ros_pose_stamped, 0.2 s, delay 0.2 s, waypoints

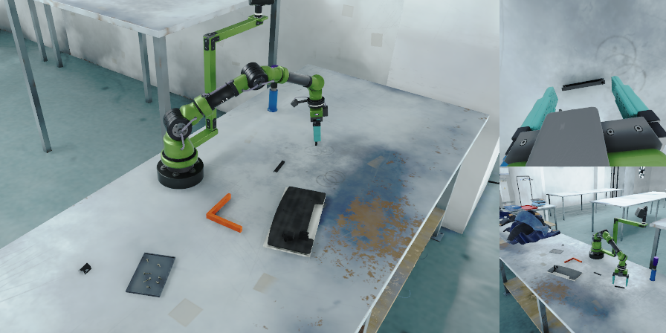R 277 529 42, 13 7 -99, 48 -88 0, 92. Camera 996 -1009 1005, -47 68 -56, 81 58 3
pose: {position: {x: 0.2770, y: 0.5285, z: 0.0421}, orientation: {x: -0.966, y: -0.248, z: -0.072, w: 0.017}}
gripper: {position: 0.0921}

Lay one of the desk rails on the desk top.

pose: {position: {x: 0.2770, y: 0.5298, z: 0.0315}, orientation: {x: -0.966, y: -0.248, z: -0.073, w: 0.020}}
